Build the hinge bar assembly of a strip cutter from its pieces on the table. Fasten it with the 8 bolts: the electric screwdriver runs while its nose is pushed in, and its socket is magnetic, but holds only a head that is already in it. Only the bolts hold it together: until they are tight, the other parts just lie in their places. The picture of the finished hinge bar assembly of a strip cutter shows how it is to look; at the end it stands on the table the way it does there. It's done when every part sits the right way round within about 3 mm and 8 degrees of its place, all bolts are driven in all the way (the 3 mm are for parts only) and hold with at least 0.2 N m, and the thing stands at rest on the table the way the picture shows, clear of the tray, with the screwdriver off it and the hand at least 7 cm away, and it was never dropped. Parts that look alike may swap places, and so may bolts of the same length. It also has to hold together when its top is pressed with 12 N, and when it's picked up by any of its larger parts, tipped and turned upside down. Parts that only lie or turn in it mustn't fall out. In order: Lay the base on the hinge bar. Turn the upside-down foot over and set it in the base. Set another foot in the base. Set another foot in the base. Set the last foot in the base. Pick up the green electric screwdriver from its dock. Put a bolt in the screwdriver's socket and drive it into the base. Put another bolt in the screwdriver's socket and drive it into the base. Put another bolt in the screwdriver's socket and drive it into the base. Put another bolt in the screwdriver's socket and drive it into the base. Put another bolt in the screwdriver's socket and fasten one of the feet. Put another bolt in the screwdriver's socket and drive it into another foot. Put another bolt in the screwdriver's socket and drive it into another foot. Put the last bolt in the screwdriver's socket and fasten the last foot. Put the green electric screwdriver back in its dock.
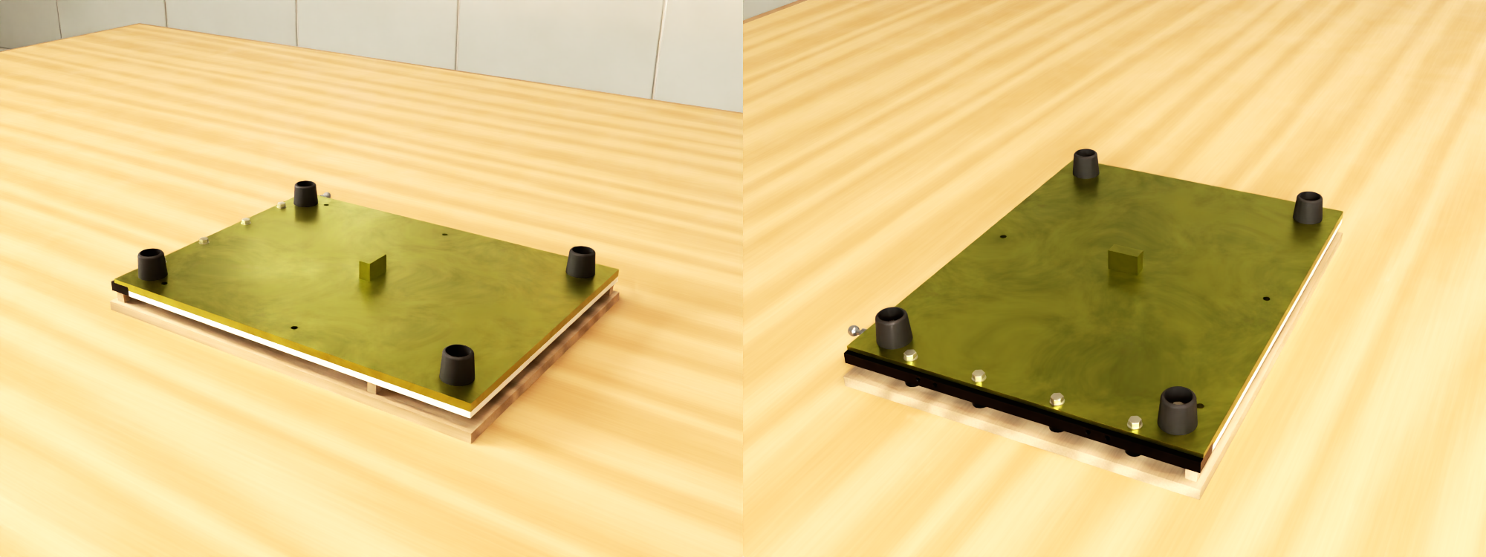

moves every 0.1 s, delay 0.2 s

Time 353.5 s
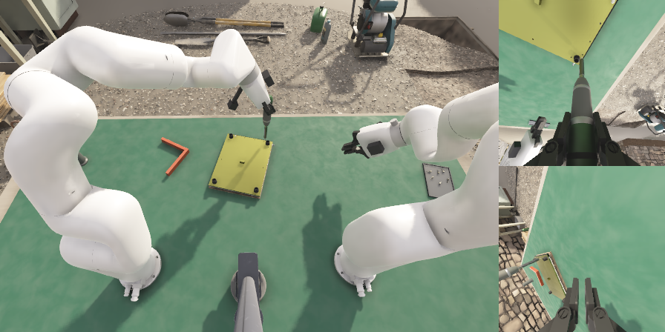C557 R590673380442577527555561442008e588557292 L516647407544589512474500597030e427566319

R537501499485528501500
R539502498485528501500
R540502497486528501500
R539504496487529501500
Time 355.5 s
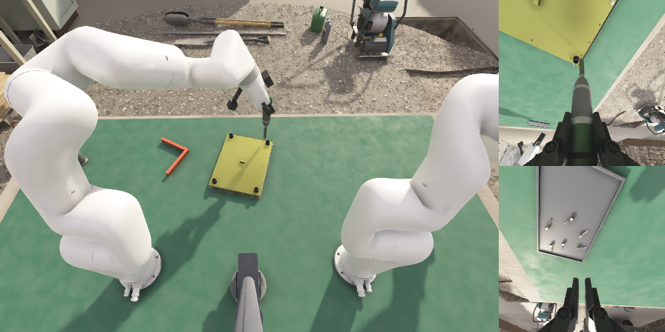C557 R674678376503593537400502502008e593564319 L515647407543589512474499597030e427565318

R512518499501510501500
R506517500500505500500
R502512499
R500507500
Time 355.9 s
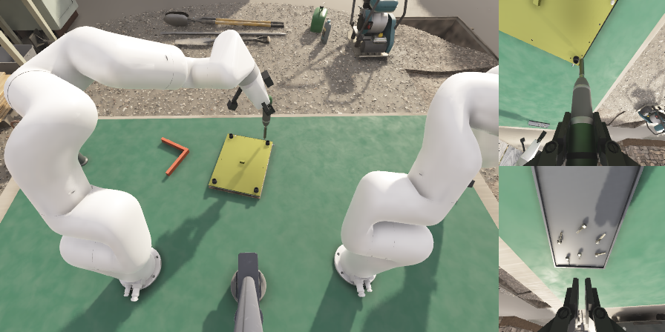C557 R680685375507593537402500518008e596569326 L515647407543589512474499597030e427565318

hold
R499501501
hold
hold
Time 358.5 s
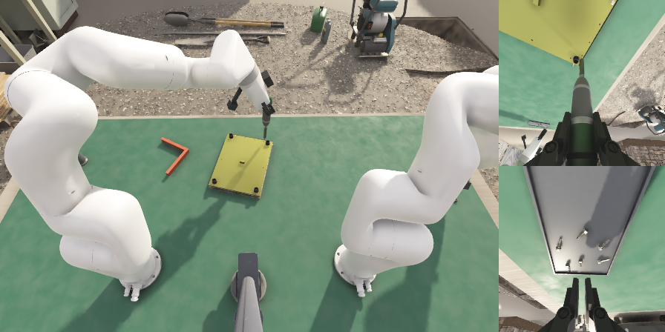C557 R680687375508593537402501519008e597569327 L515647407543589512474500597030e427565319

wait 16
R500502500 L500500500
R501505499 L501501501
R501508499500501500500 L501503501
R501510499500502500500 L500503500
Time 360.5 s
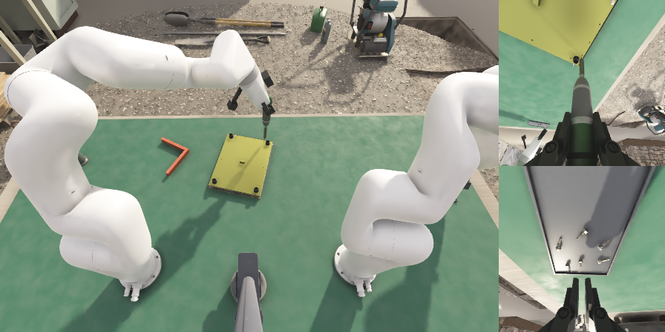C557 R680688375508593537402501519008e597570328 L516648407544589512474499597030e427566319

R500509500 L500503500
R501507500 L500503500
R501505500 L500502500
R499505500 L499501499
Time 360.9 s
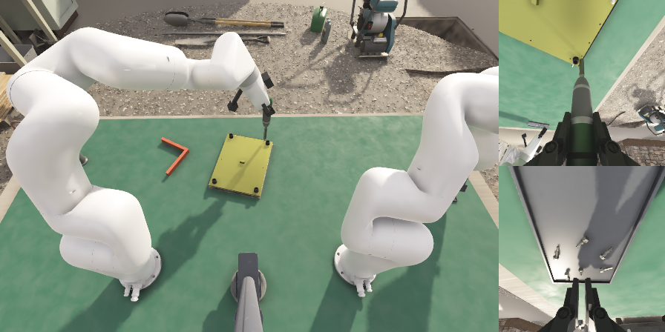C557 R680691375508593536402501521008e598572330 L516649407544589512474499597030e427566320

R500503500 L500501499
R500502500 L500501500
hold
hold
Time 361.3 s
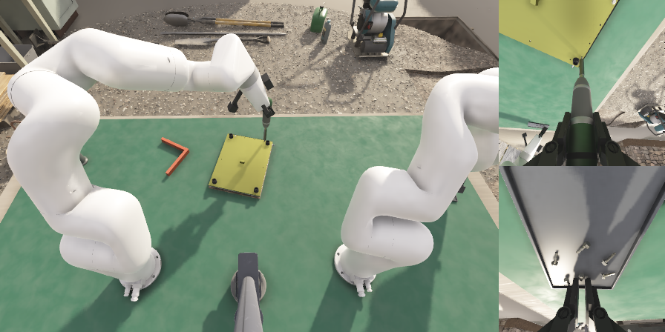C557 R680693375508593536402501520008e599572331 L516650407544589512474499597030e428566320

hold
hold
hold
hold
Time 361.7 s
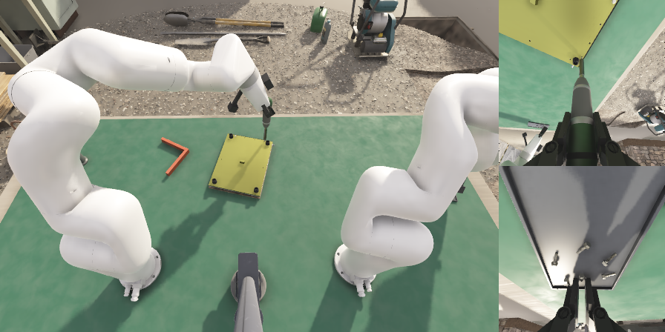C557 R680693375508593536402501520008e599572331 L516650407544589512474500597030e427566320

hold
hold
hold
hold
hold
hold
hold
L500501500
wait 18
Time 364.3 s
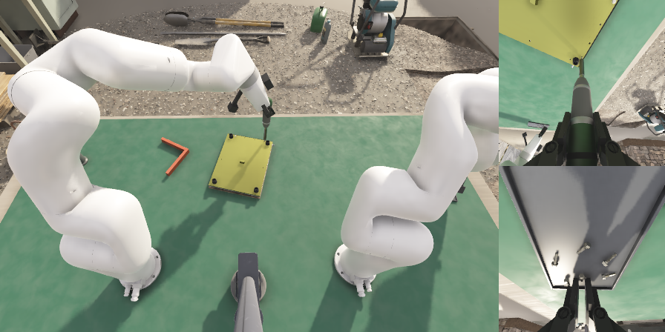C557 R680693375508593536402501520008e599572331 L516650407544589512474500597030e427566320

hold
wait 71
R500501500500500500497
L500500500
L500498500
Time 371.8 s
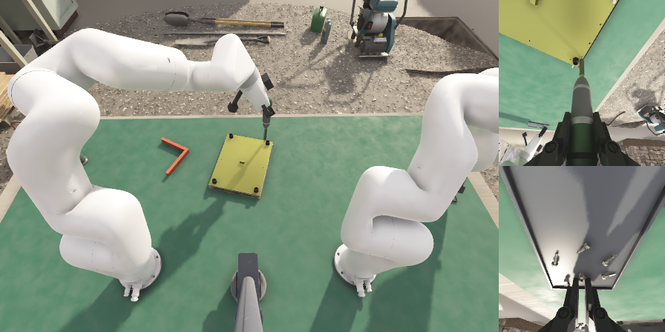C557 R680693375508593536402501520008e599572331 L516650407544589512474500597030e427566320

R501500500500500500503 L500497500
L500496500
L500495501
L499496501
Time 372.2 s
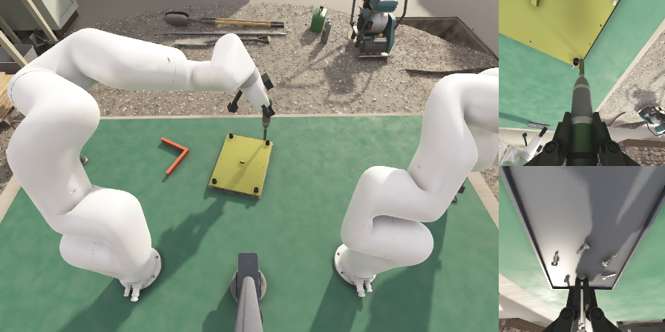C557 R680693375508593536402501520002e599572331 L516650406543589512474500597030e427566319

L499499500
L499501500
L500501500
L500501500
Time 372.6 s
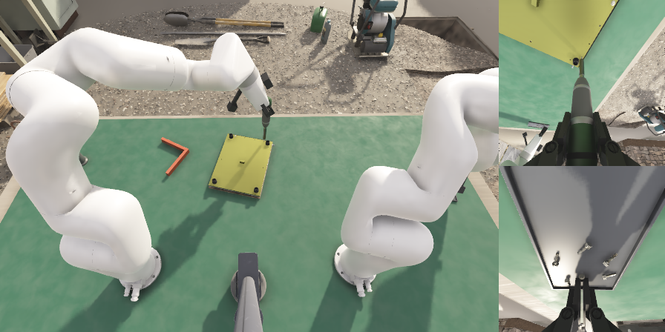C557 R680693375508593536402501520003e599573331 L515650407543589512474500597030e427566319

L501501500
L501501500
hold
hold
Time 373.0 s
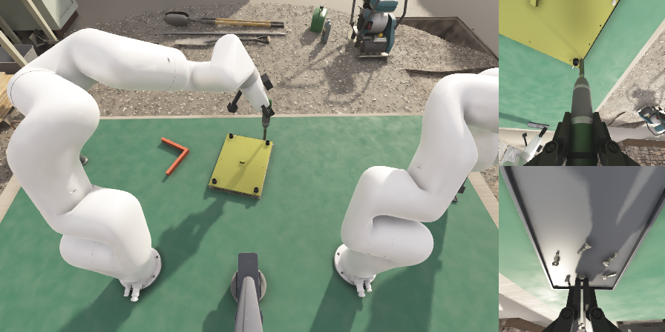C557 R680693375508593536402501520003e599573331 L515650407543589512474499597030e427566320

R500497500
R500493500
R500488501
R500485501
